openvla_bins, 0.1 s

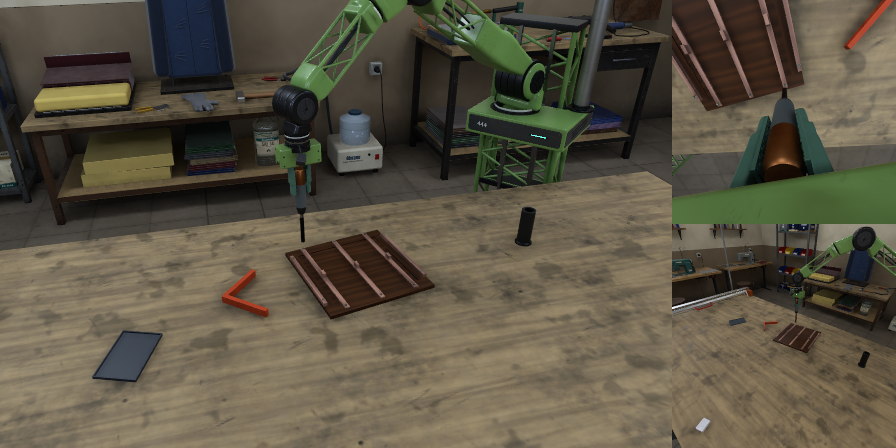R -95 -83 1508, 3 88 48, -91 21 -34, 30. Base. Camera 874, -1 -87 -50

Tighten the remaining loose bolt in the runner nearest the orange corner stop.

129 131 128 128 128 128 48 128 128 128
